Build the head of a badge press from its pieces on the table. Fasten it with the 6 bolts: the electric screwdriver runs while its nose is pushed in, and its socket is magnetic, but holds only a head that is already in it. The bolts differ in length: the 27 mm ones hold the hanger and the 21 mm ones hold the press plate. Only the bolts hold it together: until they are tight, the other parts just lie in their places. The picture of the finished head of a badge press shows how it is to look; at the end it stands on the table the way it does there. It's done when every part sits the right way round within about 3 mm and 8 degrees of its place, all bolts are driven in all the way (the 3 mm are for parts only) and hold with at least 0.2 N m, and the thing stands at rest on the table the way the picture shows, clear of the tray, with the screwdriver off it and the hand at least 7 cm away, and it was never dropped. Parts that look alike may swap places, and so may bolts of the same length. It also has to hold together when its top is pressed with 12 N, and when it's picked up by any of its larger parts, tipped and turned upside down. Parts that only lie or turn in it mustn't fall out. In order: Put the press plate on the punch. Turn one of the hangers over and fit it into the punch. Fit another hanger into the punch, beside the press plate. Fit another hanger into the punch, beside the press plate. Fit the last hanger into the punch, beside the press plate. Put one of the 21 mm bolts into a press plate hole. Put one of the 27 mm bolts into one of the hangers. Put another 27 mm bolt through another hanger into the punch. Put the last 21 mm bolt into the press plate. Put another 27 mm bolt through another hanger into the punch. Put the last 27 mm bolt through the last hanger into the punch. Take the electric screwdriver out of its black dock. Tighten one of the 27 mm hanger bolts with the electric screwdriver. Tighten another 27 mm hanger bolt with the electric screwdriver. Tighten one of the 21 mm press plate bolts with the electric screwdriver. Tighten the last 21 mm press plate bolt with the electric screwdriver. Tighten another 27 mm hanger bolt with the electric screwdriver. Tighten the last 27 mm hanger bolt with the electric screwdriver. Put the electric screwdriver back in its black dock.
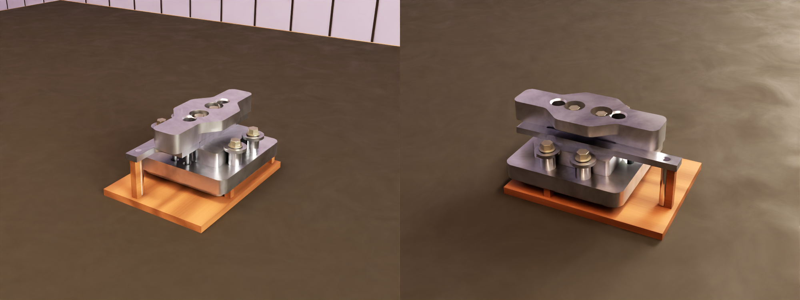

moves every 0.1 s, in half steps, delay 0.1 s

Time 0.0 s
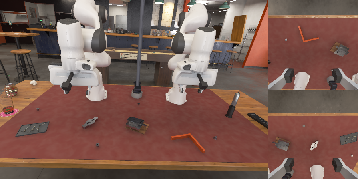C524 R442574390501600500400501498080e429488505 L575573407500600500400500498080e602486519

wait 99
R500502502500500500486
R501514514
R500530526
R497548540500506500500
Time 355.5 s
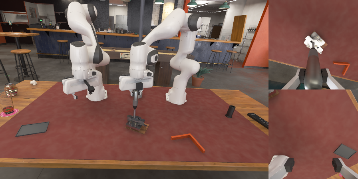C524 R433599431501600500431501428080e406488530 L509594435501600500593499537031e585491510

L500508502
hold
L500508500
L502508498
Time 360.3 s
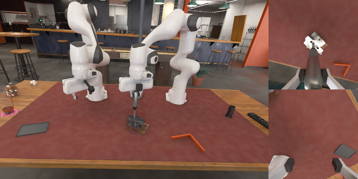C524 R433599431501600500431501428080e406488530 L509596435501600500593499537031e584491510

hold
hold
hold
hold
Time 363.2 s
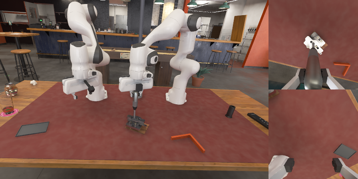C524 R433599431501600500431501428080e406488530 L509596435501600500593499537031e584491510

L500490500
L502478502
L504470500
L515464493
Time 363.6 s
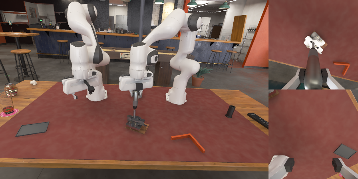C524 R433599431501600500431501428080e406488530 L509594435501600499593500537031e586490511

L527476488
L527494488
L519506492
L508510497
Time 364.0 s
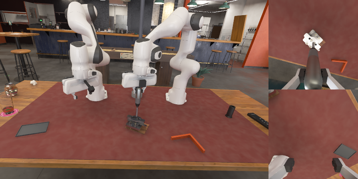C524 R433599431501600500431501428080e406488530 L513590433500600500593500537031e588489512

L502502498
hold
hold
hold
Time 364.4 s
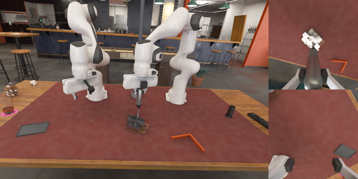C524 R433599431501600500431501428080e406488530 L514591433501600500593500537031e588489512

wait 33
L500502500
L498504498
L498504498
L500502500
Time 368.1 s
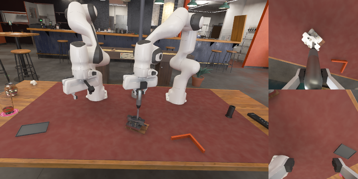C524 R433599431501600500431501428080e406488530 L514592432501600500593499537031e588489511

L500504500
L500504500
L500504500
L500506500
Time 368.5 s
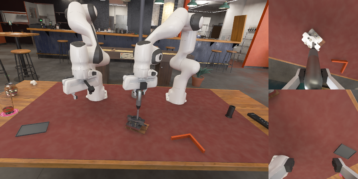C524 R433599431501600500431501428080e406488530 L514593432500600500593500537031e587490511

L500506500
L500502500
hold
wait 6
L500502500
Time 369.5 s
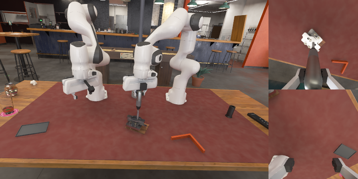C524 R433599431501600500431501428080e406488530 L514594432501600500593499537031e587490511

hold
L500504502
hold
L498506500
hold
L498506498
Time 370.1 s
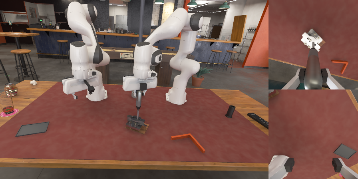C524 R433599431501600500431501428080e406488530 L514594432501600500593499537031e587490511

L500506498
L502506500
L504506502
L502506504
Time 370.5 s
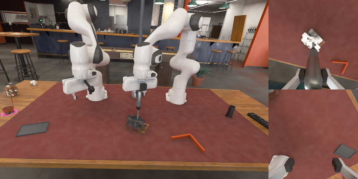C524 R433599431501600500431501428080e406488530 L514594432501600500593499537031e587490510

hold
L498508502
L498508500
hold
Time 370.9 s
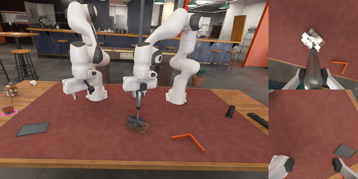C524 R433599431501600500431501428080e406488530 L514595433501600500593499537031e587490511

L498506498
L500508498
L502508500
hold
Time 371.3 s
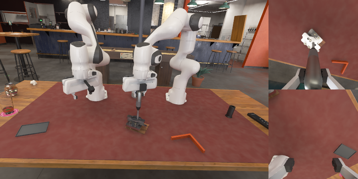C524 R433599431501600500431501428080e406488530 L514595432501600500593499537031e586490510

hold
L500508502
hold
L500508500
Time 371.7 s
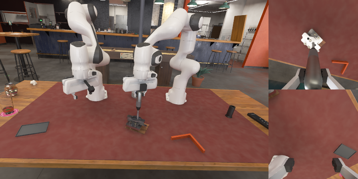C524 R433599431501600500431501428080e406488530 L514595433501600500593499537031e587490510

L500508500
hold
L500508500
L502508500
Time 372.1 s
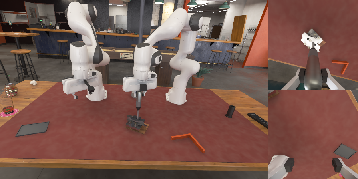C524 R433599431501600500431501428080e406488530 L514595433501600500593499537031e586490510

hold
L502508500
hold
L500510500
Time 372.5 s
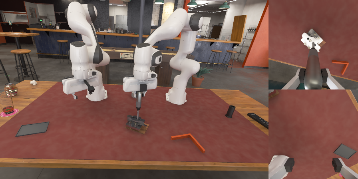C524 R433599431501600500431501428080e406488530 L514596432501600500593499537031e586490510

hold
hold
L500508500
hold
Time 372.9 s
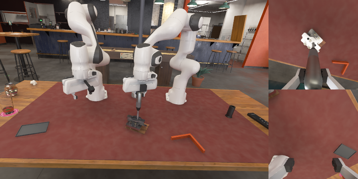C524 R433599431501600500431501428080e406488530 L514596432501600500593499537031e586490510

L500510500
hold
hold
L500508502
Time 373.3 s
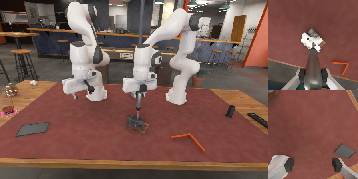C524 R433599431501600500431501428080e406488530 L514596432501600500593499537031e586490510

hold
L500510500
hold
hold
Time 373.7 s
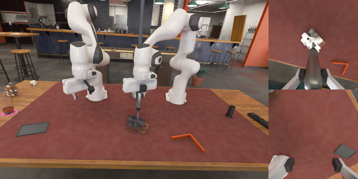C524 R433599431501600500431501428080e406488530 L514596432501600500593499537031e586490510

hold
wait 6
L500508500
L502502500
L502492502
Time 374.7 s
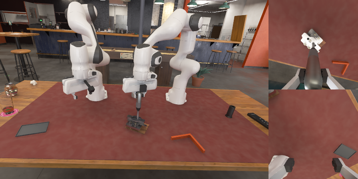C524 R433599431501600500431501428080e406488530 L514596432501600500593499537031e586490510

L502480500
L498472498
L492466481
L485474467
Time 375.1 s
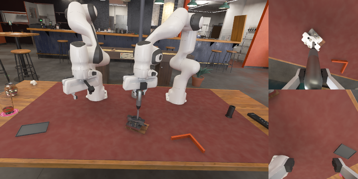C524 R433599431501600500431501428080e406488530 L513591431500600500593500537031e587490511

L486492459e473512484
L487504461
L494516475
L499520492
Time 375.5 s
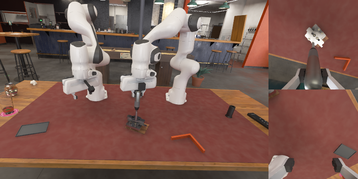C524 R433599431501600500431501428080e406488530 L511592424501600500593499537031e582492507

L500514500
hold
hold
hold
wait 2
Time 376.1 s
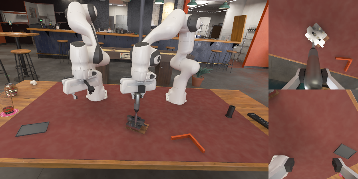C524 R433599431501600500431501428080e406488530 L511594424501600500593500537031e581493507

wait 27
L500502500
L500506500
L502508500
L502506498
L500504498
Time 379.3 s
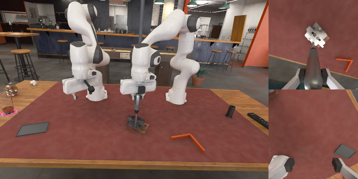C524 R433599431501600500431501428080e406488530 L511595424501600500593499537031e581493506

L498504500
L498506502
L500508502
L502510502
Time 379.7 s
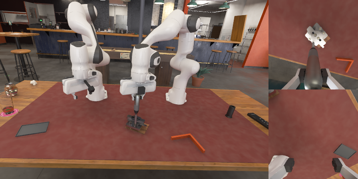C524 R433599431501600500431501428080e406488530 L511597424501600500593499537031e580493506

L500504500
L500504500
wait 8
L500506502
L500508502
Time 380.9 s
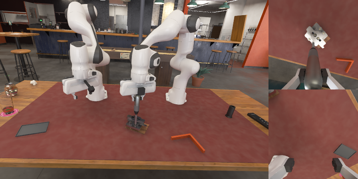C524 R433599431501600500431501428080e406488530 L511597424501600500593499537031e580493506

L498508502
L498508500
L500508498
hold
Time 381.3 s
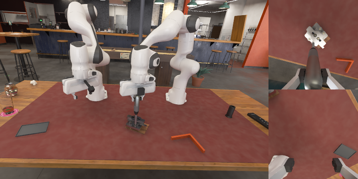C524 R433599431501600500431501428080e406488530 L511597423501600500593499537031e580493505

L502508498
L502508500
L502508502
L502508502
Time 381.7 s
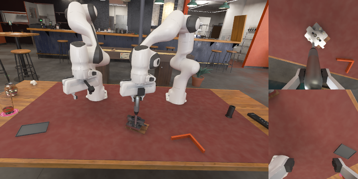C524 R433599431501600500431501428080e406488530 L511597423501600500593499537031e580494505

L502510502
L500510502
hold
L500510500
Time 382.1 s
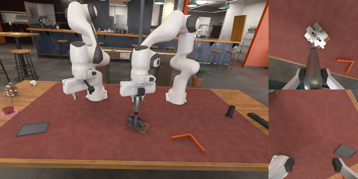C524 R433599431501600500431501428080e406488530 L511598424501600500593499537031e580494505

hold
L502510500
hold
hold
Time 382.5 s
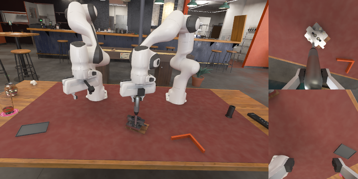C524 R433599431501600500431501428080e406488530 L511598423501600500593499537031e580494505

hold
hold
L500510500
hold
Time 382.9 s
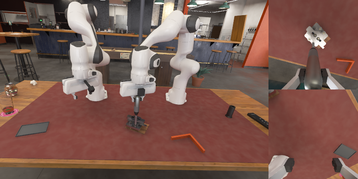C524 R433599431501600500431501428080e406488530 L511598423501600500593499537031e580494505

hold
hold
hold
L502510500
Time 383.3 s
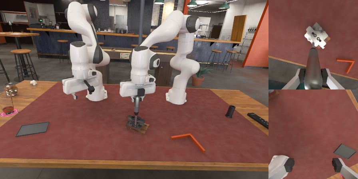C524 R433599431501600500431501428080e406488530 L511598423501600500593499537031e579494505

hold
L500510500
hold
L500510500
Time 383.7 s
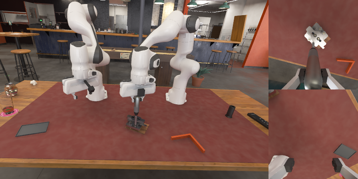C524 R433599431501600500431501428080e406488530 L511599423501600500593499537031e579494505

hold
L502510500
L502512500
hold
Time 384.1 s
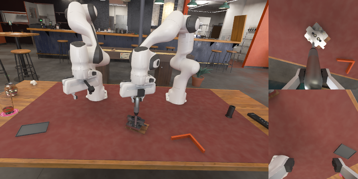C524 R433599431501600500431501428080e406488530 L511599423501600500593499537031e579494505

hold
L502510502
hold
hold
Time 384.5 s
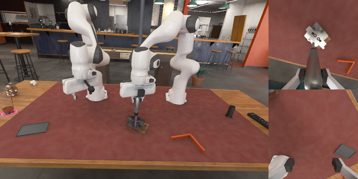C524 R433599431501600500431501428080e406488530 L511599423501600500593499537031e579494505

hold
hold
L500510500
hold
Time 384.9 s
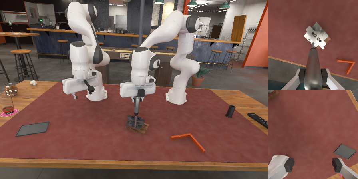C524 R433599431501600500431501428080e406488530 L511599423501600500593499537031e579494505

hold
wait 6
L502504502
L502496502
L502490502
